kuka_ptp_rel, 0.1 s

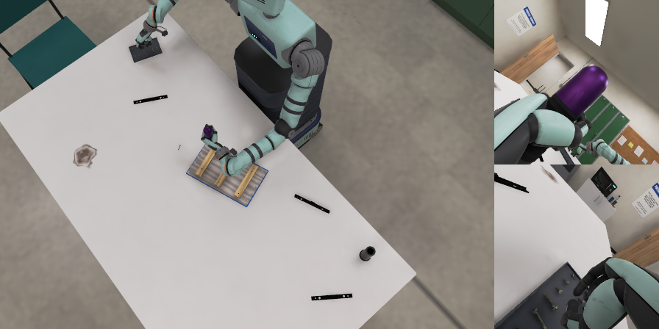R joints -7 68 1 105 57 -52 48, 432 -506 32, 7 -2 -100, 97 -22 7, 2, tips 15 29 90, 15 50 92, 6 36 62. L joints 38 18 2 70 156 -106 42, 490 113 215, -65 -73 22, -76 63 -17, 0, tips 31 -52 87, 16 -28 63, 5 -27 62. Torso joints 220. Base. Camera 833 875 1909, -19 -29 -94, -76 65 -5

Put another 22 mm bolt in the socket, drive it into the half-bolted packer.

R: PTP_REL {A1 0.08, A2 -0.01, A3 -0.06, A4 -0.06, A5 0.02, A6 -0.02, A7 -0.02}
L: PTP_REL {A1 0.14, A2 -0.07, A3 -0.04, A4 -0.54, A5 0.07, A6 -0.23, A7 -0.25}
